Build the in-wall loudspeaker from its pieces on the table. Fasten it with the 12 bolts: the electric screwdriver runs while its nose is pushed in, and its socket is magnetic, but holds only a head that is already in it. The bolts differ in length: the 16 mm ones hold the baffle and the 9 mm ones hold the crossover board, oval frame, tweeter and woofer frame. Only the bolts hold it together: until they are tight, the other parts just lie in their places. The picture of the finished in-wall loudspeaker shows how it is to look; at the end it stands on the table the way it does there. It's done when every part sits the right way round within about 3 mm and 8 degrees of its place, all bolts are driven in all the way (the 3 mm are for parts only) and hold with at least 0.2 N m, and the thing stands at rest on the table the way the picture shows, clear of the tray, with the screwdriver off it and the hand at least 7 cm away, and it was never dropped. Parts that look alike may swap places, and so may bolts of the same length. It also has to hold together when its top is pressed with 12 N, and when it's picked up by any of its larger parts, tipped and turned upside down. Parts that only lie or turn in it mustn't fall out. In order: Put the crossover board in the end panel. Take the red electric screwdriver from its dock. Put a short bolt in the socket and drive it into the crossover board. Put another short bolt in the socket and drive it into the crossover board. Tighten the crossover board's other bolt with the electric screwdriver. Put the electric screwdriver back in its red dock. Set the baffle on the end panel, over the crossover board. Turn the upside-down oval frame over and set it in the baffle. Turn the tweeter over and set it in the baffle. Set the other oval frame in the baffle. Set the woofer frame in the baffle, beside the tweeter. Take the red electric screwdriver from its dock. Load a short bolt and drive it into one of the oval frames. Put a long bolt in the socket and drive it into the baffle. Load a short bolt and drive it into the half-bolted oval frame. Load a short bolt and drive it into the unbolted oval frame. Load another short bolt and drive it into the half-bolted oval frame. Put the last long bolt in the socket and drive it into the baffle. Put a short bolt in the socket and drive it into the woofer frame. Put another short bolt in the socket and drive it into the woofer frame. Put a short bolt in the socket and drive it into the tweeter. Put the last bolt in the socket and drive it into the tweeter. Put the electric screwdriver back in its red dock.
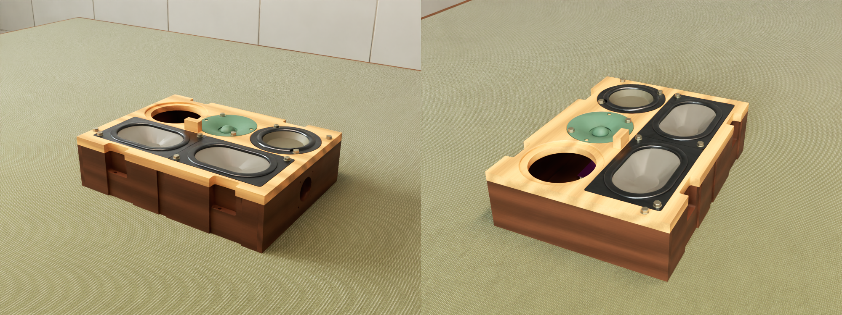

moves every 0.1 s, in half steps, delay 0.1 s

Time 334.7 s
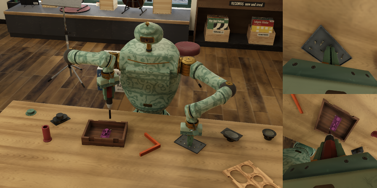C530 R457718609498600502415499447032e404675656 L566771578499600500401499511002e622711626

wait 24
R506496501 L501496503
R513494500 L501490503
R528490499500502500500 L496482503500504504500
R543488495500504500500 L490472506503508508500
R562486494500504500500 L470470514505520521500
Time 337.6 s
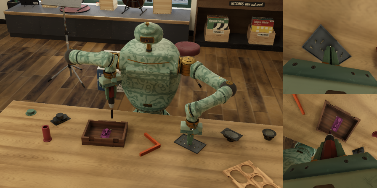C530 R461717609498600502415499447032e406675654 L566769579497600500401497513002e622711626

R574486491498506499500 L447472524506534537500
R579484491498506499500 L422478534502548553500
R580484494500506500500 L406476539498556564500
R580482494500504500500 L398476542493560571500
R580482494498504499500 L399474543488558575500
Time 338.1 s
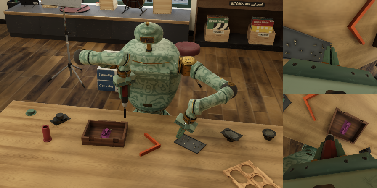C530 R482714606498600502412499452032e423671644 L545762587455589512427456552002e625716629

R580482494498506499500 L403472545480552578500
R580482494498506499500 L403470545475548579500
R575484494500506500500 L403470545470542581500
R567488492 L406470544465534581500
R551496493498504499500 L418470537467524573500
